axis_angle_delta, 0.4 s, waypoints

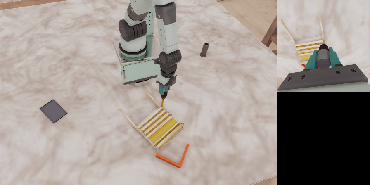R 303 48 193, -1 -1 -100, -45 89 0, 36. Camera 901 -280 1010, -59 19 -78, 30 95 0

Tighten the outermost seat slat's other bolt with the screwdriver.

position: 0.0 -0.1 0.0; rotation: 0.74 0.68 0.01 0.6; gripper: 0.0
